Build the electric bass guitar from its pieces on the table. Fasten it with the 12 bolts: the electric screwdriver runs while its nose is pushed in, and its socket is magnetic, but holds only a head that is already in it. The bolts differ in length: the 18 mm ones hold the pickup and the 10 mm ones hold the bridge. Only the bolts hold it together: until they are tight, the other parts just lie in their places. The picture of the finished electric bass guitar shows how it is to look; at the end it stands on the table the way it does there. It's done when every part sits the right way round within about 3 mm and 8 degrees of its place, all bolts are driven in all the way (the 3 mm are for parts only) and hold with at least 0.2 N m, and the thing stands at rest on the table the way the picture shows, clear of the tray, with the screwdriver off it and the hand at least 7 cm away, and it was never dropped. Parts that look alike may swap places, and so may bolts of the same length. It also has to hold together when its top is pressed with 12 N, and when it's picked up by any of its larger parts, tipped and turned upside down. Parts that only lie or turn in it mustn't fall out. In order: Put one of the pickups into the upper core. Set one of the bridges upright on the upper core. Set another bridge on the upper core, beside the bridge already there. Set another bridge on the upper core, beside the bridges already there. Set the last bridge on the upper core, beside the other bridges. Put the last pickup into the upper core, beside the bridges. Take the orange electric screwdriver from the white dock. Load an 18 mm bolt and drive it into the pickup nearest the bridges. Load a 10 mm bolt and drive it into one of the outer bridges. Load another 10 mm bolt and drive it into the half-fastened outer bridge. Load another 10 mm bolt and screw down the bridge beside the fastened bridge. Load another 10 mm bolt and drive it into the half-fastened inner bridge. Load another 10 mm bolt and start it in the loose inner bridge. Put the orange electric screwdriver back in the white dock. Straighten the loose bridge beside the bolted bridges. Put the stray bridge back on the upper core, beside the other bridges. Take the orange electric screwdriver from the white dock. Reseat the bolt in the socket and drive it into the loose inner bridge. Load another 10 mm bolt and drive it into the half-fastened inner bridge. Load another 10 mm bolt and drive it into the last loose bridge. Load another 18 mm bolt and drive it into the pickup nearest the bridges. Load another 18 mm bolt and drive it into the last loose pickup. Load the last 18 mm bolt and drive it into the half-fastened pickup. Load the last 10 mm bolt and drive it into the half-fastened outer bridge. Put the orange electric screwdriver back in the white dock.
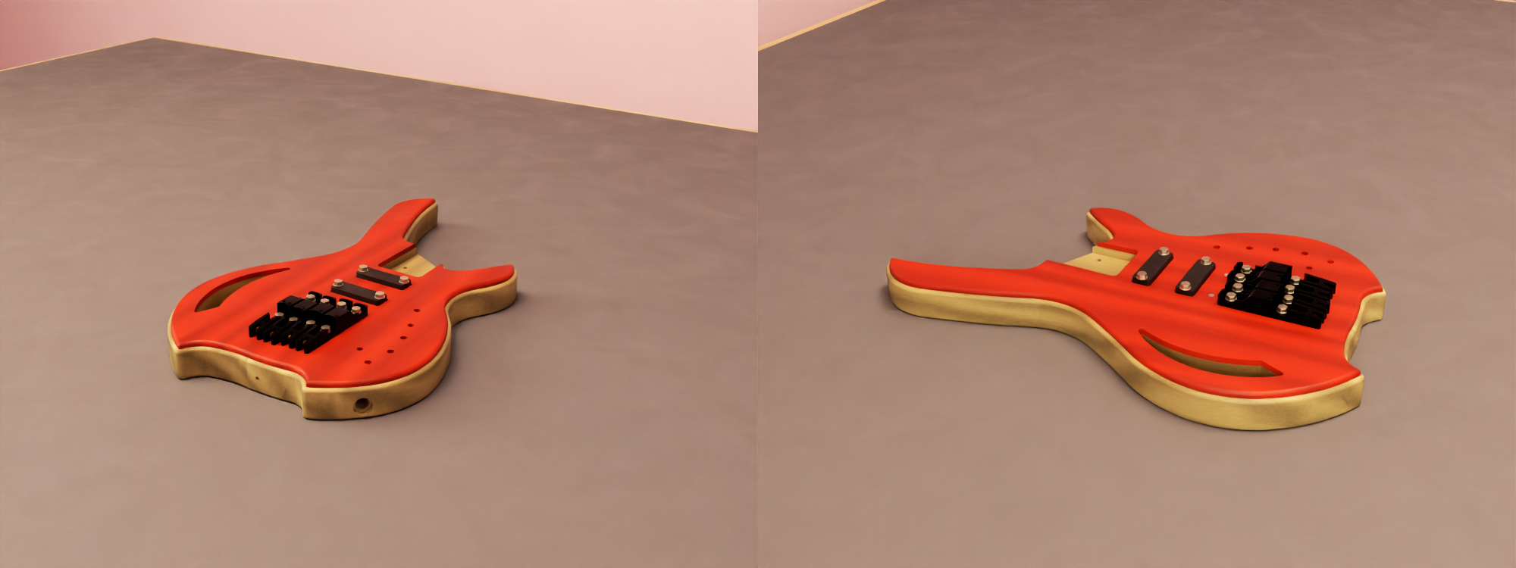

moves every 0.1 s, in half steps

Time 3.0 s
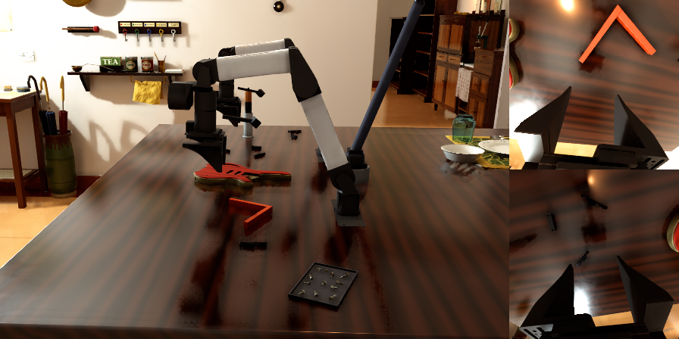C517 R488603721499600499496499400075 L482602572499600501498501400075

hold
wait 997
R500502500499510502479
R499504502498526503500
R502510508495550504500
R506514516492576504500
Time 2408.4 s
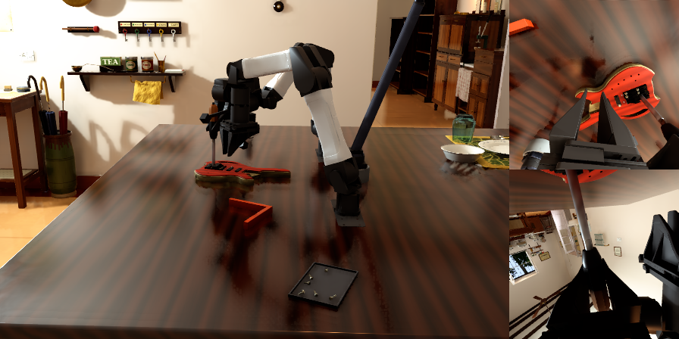C517 R466594651428514432569503428027 L484607621501600503442498581024

hold
R499494502
R501494503
R501494503
hold
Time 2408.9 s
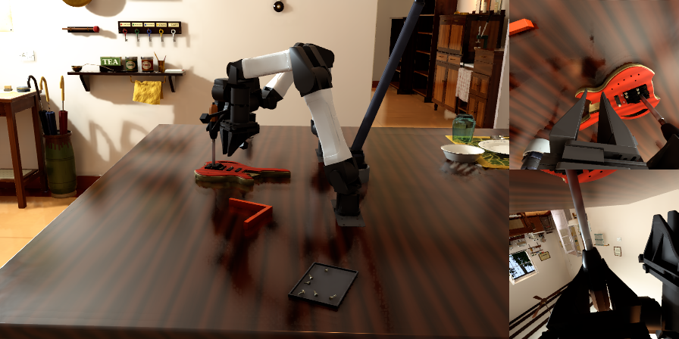C517 R466594652428513432569503427027 L484607621501600503442498581024

R502494501
hold
R502494501
hold
hold
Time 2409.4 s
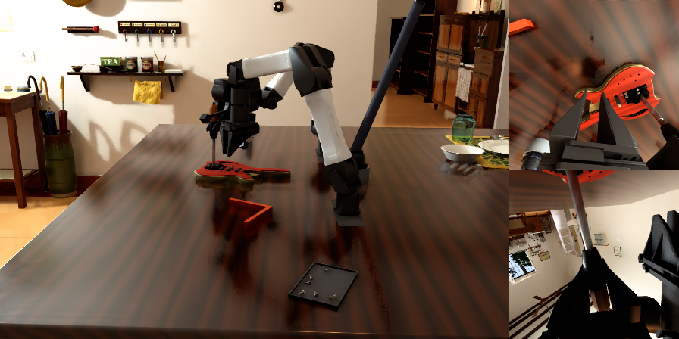C517 R466594652428513432569503427027 L484607621501600503442498581024

hold
hold
hold
hold
hold
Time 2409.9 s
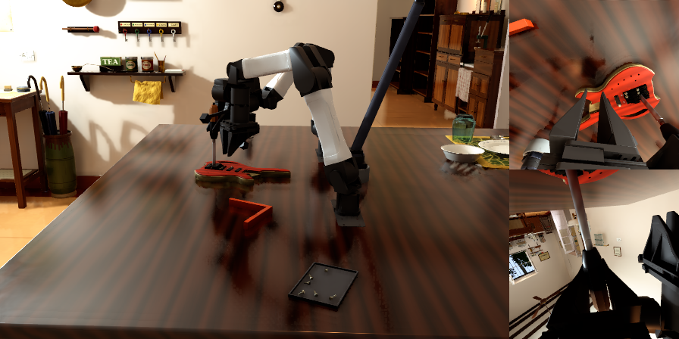C517 R466594652428513432569503428027 L484607621501600503442498581024

hold
hold
hold
hold
hold
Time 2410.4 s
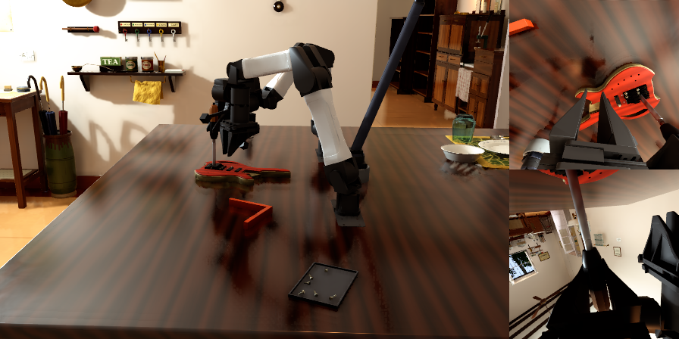C517 R466594652428513432569503428027 L484607621501600503442498581024

hold
hold
hold
hold
hold
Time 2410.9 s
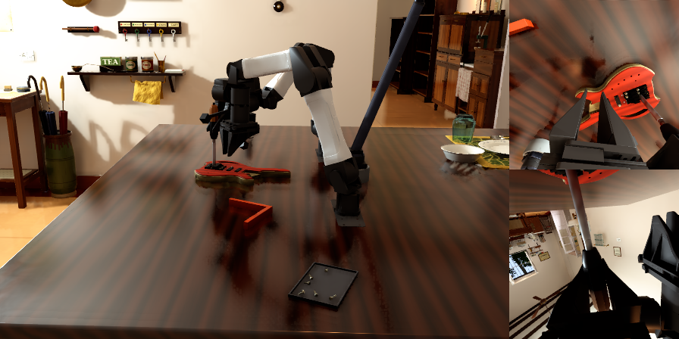C517 R466594652428514432569503428027 L484607621501600503442498581024

hold
hold
hold
hold
hold
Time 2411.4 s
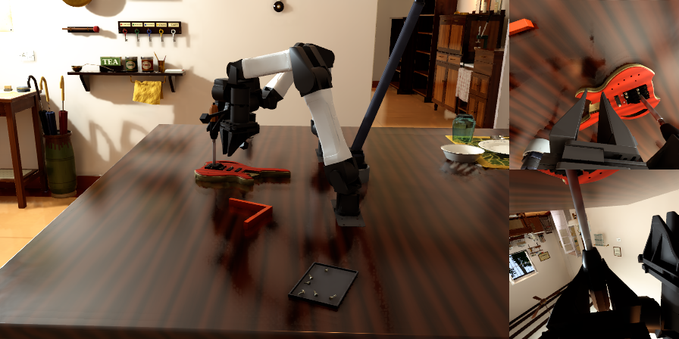C517 R466594652428514432569503428027 L484607621501600503442498581024

hold
hold
hold
hold
hold
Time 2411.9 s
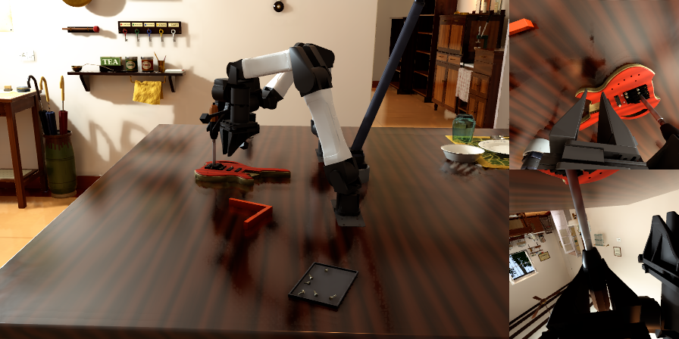C517 R466594652428514432569503428027 L484607621501600503442498581024

hold
hold
hold
hold
hold
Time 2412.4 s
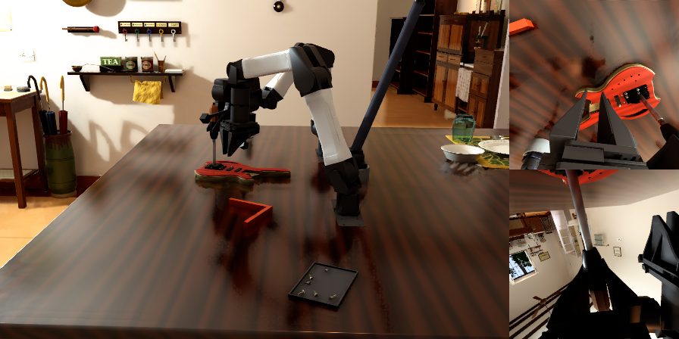C517 R466594652428514432569503428027 L484607621501600503442498581024

hold
hold
hold
hold
hold
hold
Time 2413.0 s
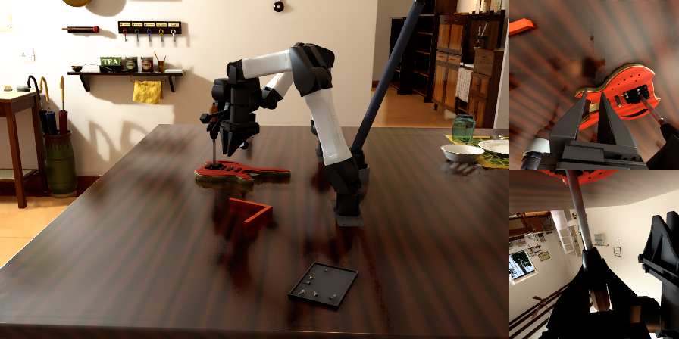C517 R466594652428514432569503428027 L484607621501600503442498581024

hold
hold
hold
hold
hold
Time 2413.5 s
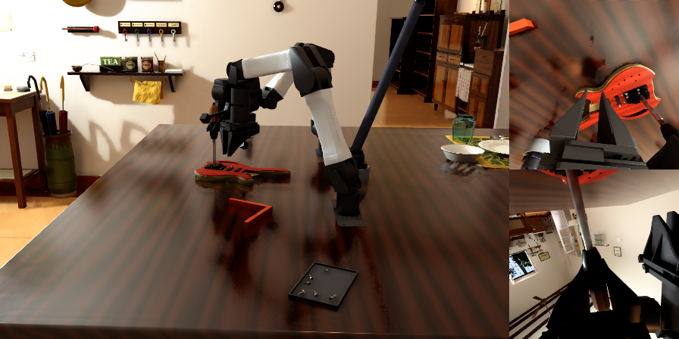C517 R466594652428514432569503428027 L484607621502600503442498581024

hold
hold
hold
hold
hold
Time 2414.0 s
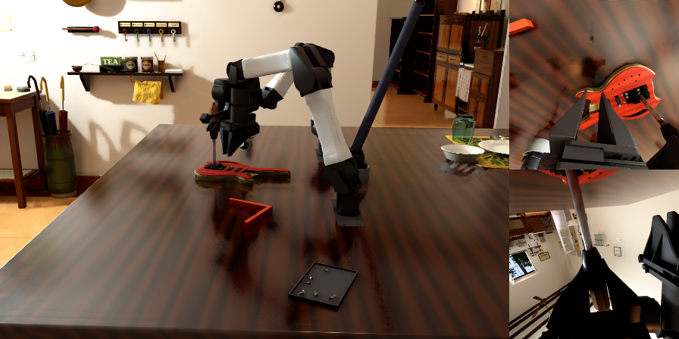C517 R466594652428514432569503428027 L484607621502600503442498581024

hold
hold
hold
hold
hold
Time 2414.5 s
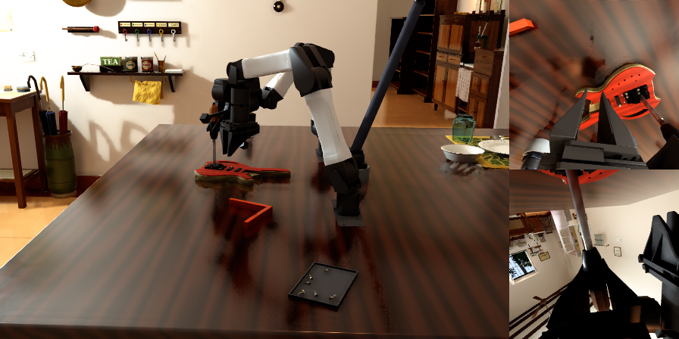C517 R466594652428514432569503428027 L484607621502600503442498581024

hold
hold
hold
hold
hold
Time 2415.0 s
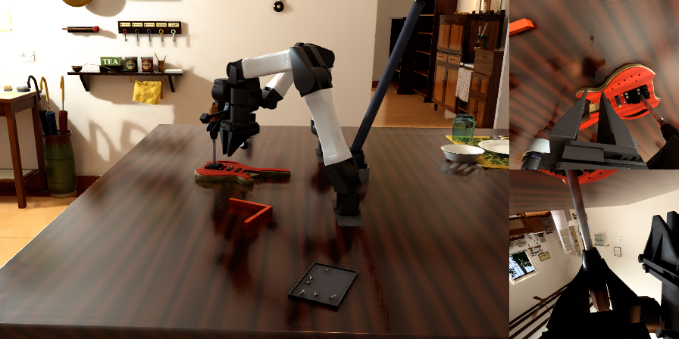C517 R466594652428514432569503428027 L484607621502600503442498581024

hold
hold
hold
hold
hold
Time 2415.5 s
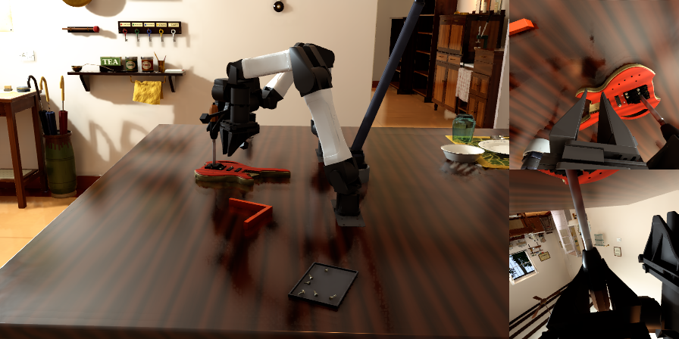C517 R466594652428514432569503428027 L484607621502600503442498581024

hold
hold
hold
hold
hold
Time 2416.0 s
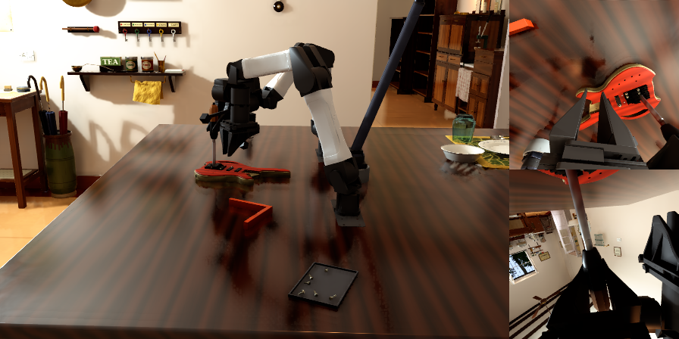C517 R466594652428514432569503428027 L484607621502600503442498581024

hold
hold
L496492502500502507500
L485474504497504522500
L478446511495506545500
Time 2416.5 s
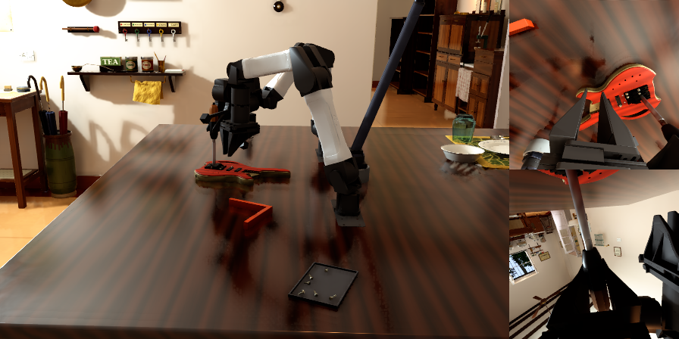C517 R466594652428514432569503428027 L484607621500600503442498582024

L472408522493512573500
L477394533489514592500
L486404544485516602500
L494444551478516599500
L500502556470516586500
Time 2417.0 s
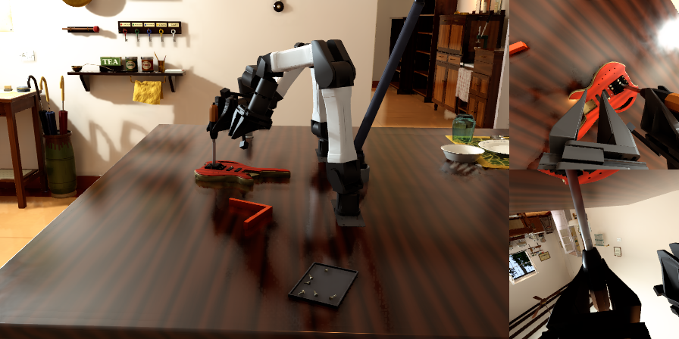C517 R466594652428514432569503428027 L486595628459591499460483590024

L504548554464514573500
L507580549461514556500
L511588540462514541500
L511576527469512527500
L509554516479508517500
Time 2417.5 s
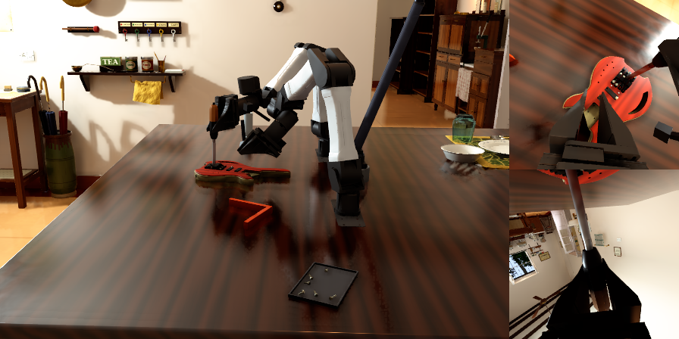C517 R466594652428514432569503428027 L492611636435575485475498597024

hold
L497508505494502508500
hold
L496498502
hold
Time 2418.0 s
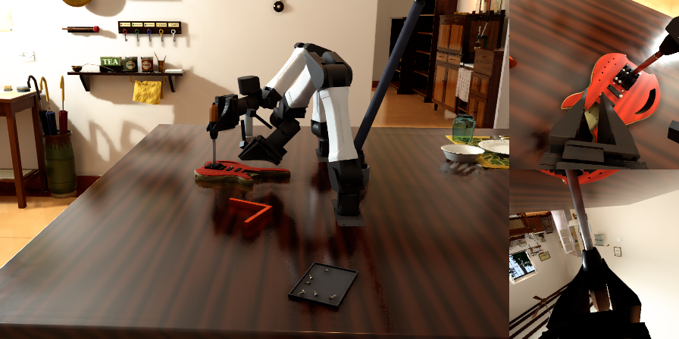C517 R466594652428514432569503428027 L492614637432571482477502597024

hold
hold
hold
hold
hold
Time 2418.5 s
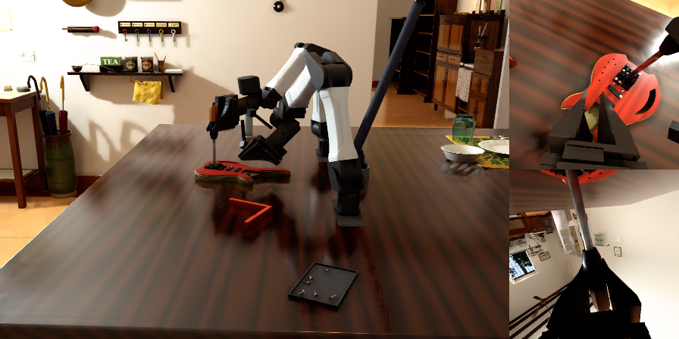C517 R466594652428514432569503428027 L492614637432571482477502597024

hold
hold
hold
hold
hold
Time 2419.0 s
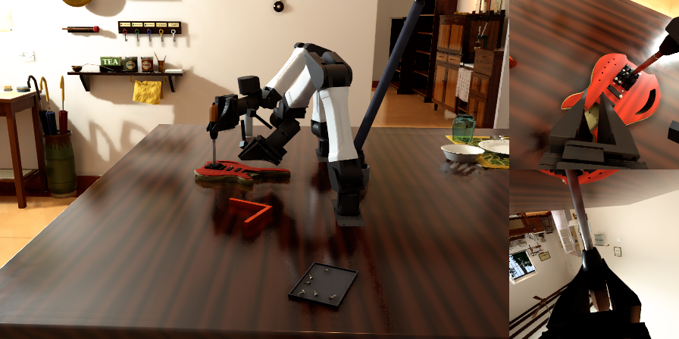C517 R466594652428514432569503428027 L492614637432571482477502597024

hold
hold
hold
hold
hold
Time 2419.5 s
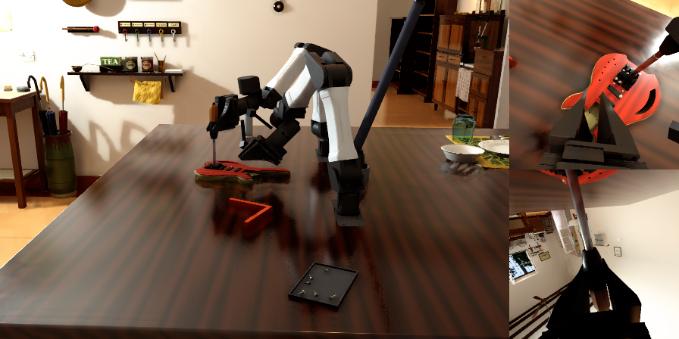C517 R466594652428514432569503428027 L492614637432571482477502597024

hold
hold
hold
hold
hold
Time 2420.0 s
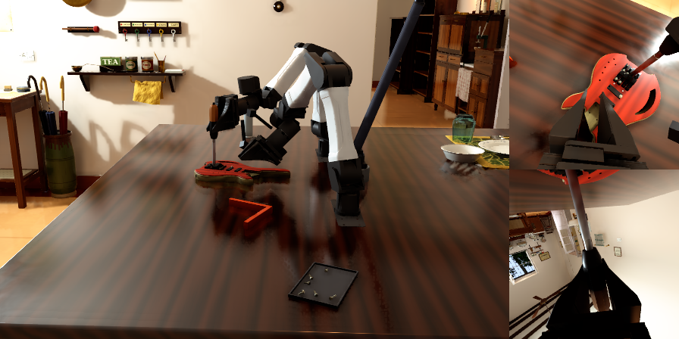C517 R466594652428514432569503428027 L492614637432571482477502597024

hold
hold
hold
hold
hold
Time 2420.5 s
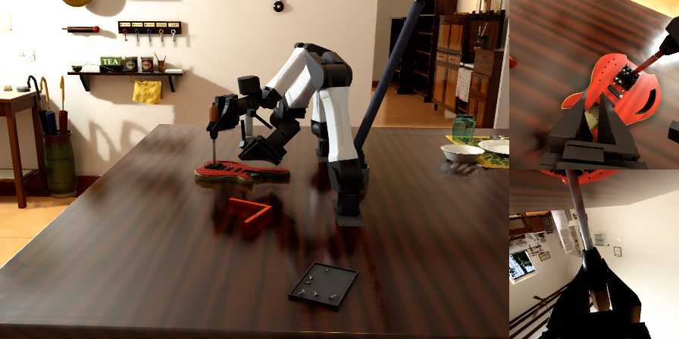C517 R466594652428514432569503428027 L492614637432571482477502597024

hold
hold
hold
hold
hold
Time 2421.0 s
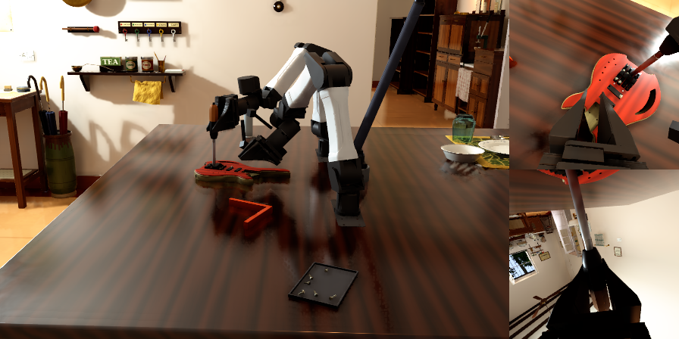C517 R466594652428514432569503428027 L492614637432571482477502597024

hold
hold
hold
hold
hold
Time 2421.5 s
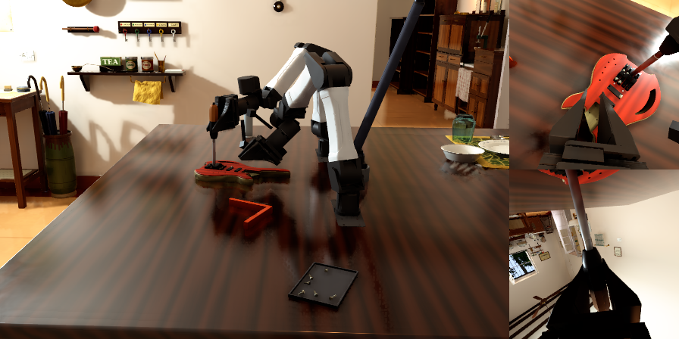C517 R466594652428514432569503428027 L492614637432571482477502597024

hold
hold
hold
hold
hold
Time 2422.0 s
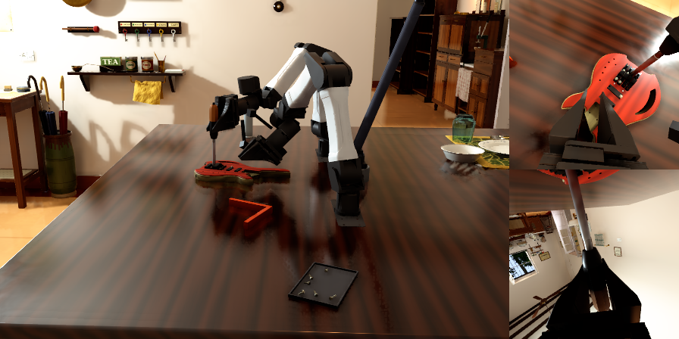C517 R466594652428514432569503428027 L492614637432571482477502597024

hold
hold
hold
hold
hold
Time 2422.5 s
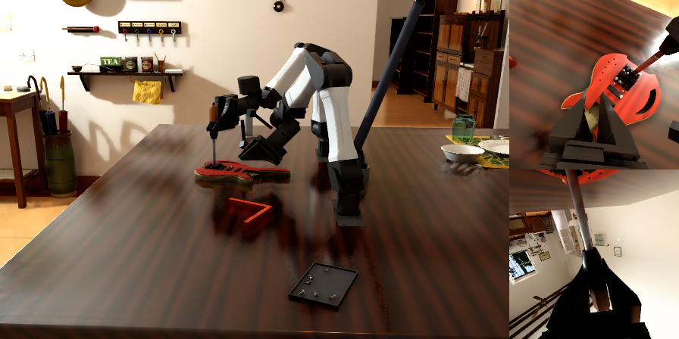C517 R466594652428514432569503428027 L492614637432571482477502597024

hold
hold
hold
hold
hold
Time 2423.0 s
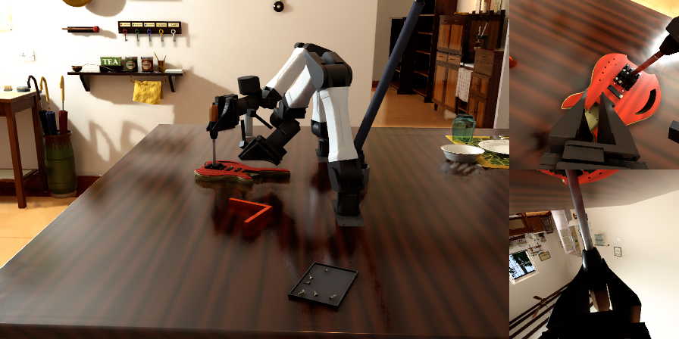C517 R466594652428514432569503428027 L492614637432571482477502597024

hold
hold
hold
hold
hold
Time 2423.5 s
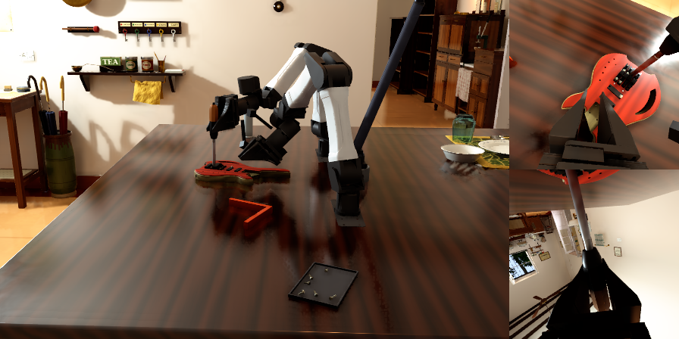C517 R466594652428514432569503428027 L492615637432571482477502597024

hold
hold
hold
hold
hold
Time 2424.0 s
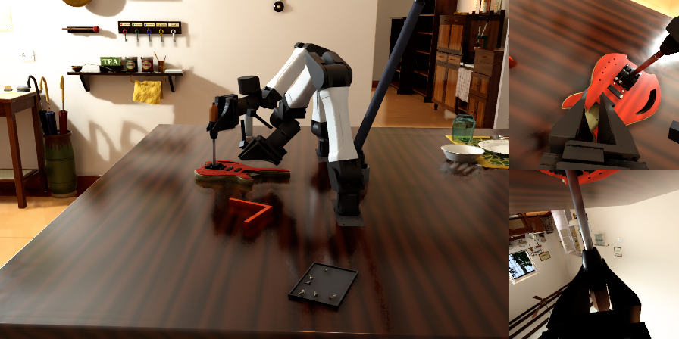C517 R466594652428514432569503428027 L492615637432571482477502597024

hold
hold
hold
hold
hold
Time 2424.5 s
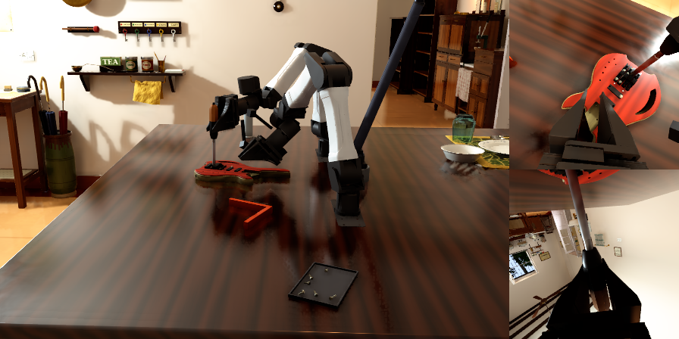C517 R466594652428514432569504427027 L492615637432571482477502597024

hold
hold
hold
hold
hold
